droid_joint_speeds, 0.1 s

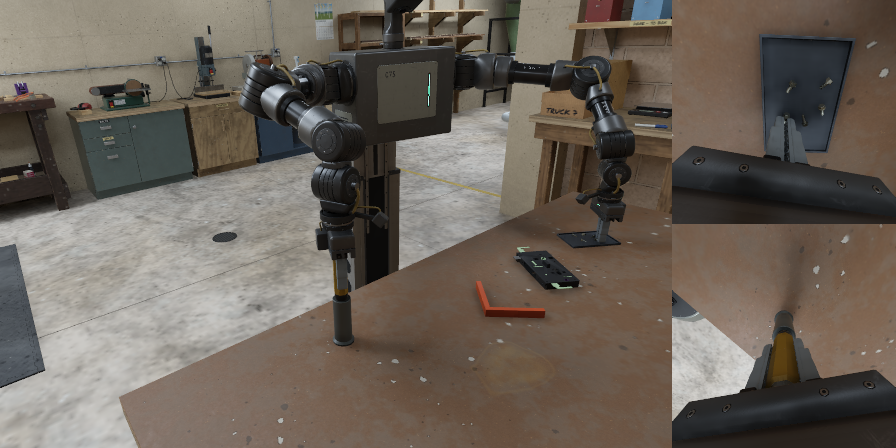R joints 99 45 -121 75 -68 13 47, 574 -461 154, 0 0 -100, 96 -29 0, 28. L joints 90 41 -138 79 -43 9 -171, 534 438 16, 0 0 -100, -84 54 0, 3. Torso joints 761. Base. Camera 1315 -807 624, -84 39 -39, 44 90 -5

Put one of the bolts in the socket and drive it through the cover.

[0.17, 0.02, 0.03, 0.04, -0.18, 0.06, -0.02, 1.00, 0.25, 0.07, 0.03, 0.31, -0.19, -0.06, 0.12, 1.00, 0.000, 0.000, 0.000, 0.00]
